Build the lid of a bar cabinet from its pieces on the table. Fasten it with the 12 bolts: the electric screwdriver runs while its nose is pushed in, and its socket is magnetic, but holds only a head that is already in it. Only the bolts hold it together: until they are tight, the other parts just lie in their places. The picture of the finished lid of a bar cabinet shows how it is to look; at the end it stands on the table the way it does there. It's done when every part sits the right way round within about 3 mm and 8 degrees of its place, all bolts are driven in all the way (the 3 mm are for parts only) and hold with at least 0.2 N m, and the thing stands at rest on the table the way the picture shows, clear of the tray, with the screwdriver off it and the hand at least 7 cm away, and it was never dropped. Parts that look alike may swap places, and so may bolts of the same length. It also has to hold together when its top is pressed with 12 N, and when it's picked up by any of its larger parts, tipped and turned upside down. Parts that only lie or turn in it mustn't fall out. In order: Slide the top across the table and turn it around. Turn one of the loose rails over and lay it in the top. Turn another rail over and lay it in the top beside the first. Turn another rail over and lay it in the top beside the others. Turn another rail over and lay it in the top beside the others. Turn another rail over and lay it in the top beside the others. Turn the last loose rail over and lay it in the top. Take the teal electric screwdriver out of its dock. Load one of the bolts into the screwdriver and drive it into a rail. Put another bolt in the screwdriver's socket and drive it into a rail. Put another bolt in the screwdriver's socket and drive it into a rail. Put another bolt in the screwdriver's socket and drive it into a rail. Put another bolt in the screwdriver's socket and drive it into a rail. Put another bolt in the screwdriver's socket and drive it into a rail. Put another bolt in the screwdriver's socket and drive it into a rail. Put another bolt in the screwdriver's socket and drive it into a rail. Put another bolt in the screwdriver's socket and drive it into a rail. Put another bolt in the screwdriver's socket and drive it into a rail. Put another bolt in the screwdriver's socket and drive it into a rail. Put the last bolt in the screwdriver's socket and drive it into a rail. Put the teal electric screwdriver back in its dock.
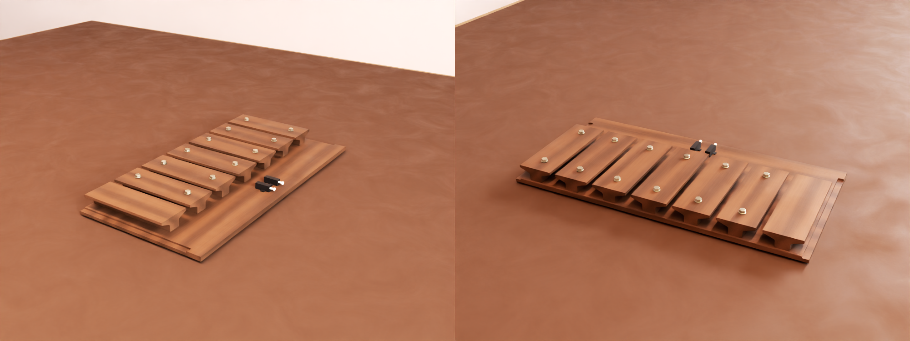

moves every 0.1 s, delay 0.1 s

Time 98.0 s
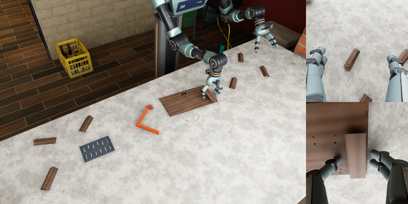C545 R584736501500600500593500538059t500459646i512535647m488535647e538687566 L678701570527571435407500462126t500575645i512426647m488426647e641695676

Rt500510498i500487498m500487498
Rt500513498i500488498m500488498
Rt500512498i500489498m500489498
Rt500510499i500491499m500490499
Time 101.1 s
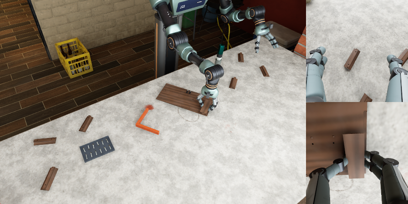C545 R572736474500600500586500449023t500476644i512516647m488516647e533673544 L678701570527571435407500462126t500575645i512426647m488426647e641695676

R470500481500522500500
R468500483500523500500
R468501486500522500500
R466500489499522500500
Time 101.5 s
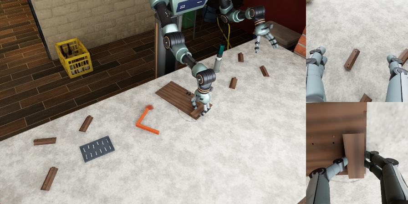C545 R561736468501600500568500427023t500476645i512516647m488516647e528670540 L678701569527571435407500462126t500575645i512426647m488426647e641695676

R465500491500521500500
R463500493500521500500
R462500495500520500500
R463500499500520500500t500510497
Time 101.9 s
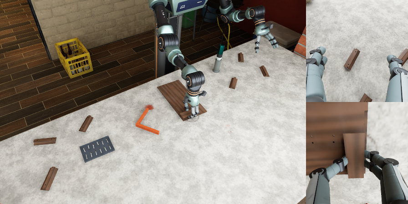C545 R545736463500600499540499408023t500476645i512516647m488516647e517673539 L678701569527571435407500462126t500575645i512426647m488426647e641695676

R464500501500519500500i500490496
R465500503500519500500t500511497i500488496m500489496
R465500505500518500500
R466500506500517500500
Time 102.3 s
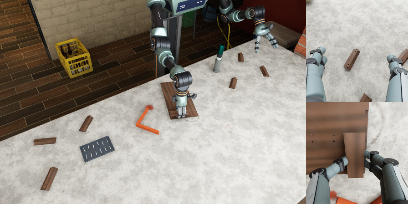C545 R531736464500600499513499401024t500476645i512517647m488516647e507677540 L678701570527571435407500462126t500575645i512426647m488426647e641695676

R466500507500516500500
R469499507500515500500
R472499508500514500500
R476499508500513500500
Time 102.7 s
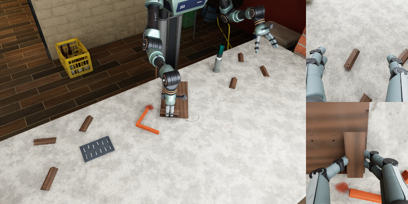C545 R520736466500600499493499400023t500475645i512516647m488515647e498679543 L678701569527571435407500462126t500575645i512426647m488426647e641695676

R478499508501512500500
R480499508501510500500
R483499507500509500500i500490496
R489500506500506500500
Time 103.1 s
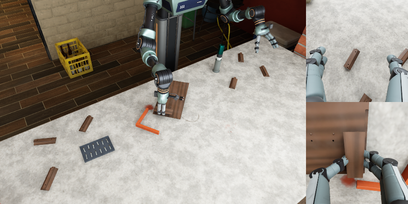C545 R511736469500600499477499403023t500475645i512515647m488515646e489681545 L678701569527571435407500462126t500575645i512426647m488426647e641695676

R494500503
Rt500512496i500489496m500489496
hold
hold
hold
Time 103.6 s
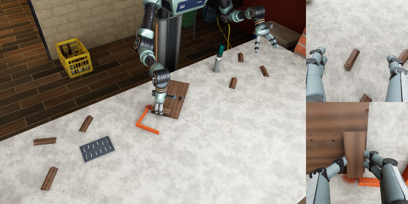C545 R509736470500600499473499404023t500475645i512515647m488515647e486681547 L678701569527571435407500462126t500575645i512426647m488426647e641695676

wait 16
R500499500500497500500
R499499498500493500500
R499500497500492500500
R499500497500492500500
R499500498500494500500
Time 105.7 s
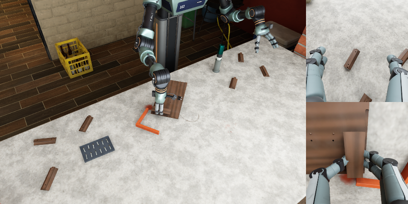C545 R509736469500600499480499402023t500475645i512515647m488514647e487680546 L678701569527571435407500462126t500575645i512426647m488426647e641695676

R498500498500495500500
hold
hold
hold
